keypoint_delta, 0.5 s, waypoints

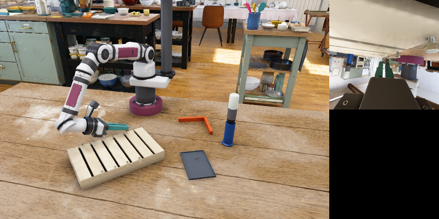R -165 550 876, 73 40 56, -62 4 78, 6. Camera 1376, 0 47 88, 100 0 0

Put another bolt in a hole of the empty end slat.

R499504499497501504505501495
